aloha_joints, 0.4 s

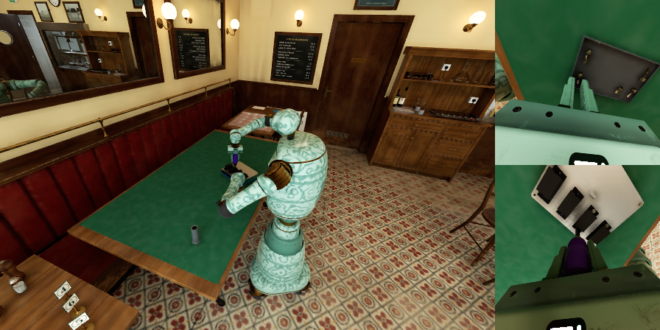R joints 106 42 -112 99 -111 88 -91, 495 -221 190, 0 -1 -100, -87 -50 1, 37. L joints 53 24 -82 109 86 -113 16, 346 60 29, 0 0 -100, 97 -22 0, 12. Torso joints 330. Base. Camera -81 1052 996, 30 -80 -52, -93 -37 4
[0.930, 0.418, -1.433, 1.905, 1.497, -1.966, 0.271, 0.11, 1.857, 0.732, -1.950, 1.727, -1.944, 1.536, -1.585, 0.34, 0.330, 0.000, 0.000, 0.000]

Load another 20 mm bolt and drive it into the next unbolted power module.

[0.916, 0.414, -1.434, 1.884, 1.471, -1.947, 0.248, 0.11, 1.847, 0.733, -1.949, 1.722, -1.943, 1.524, -1.584, 0.25, 0.330, 0.000, 0.000, 0.000]
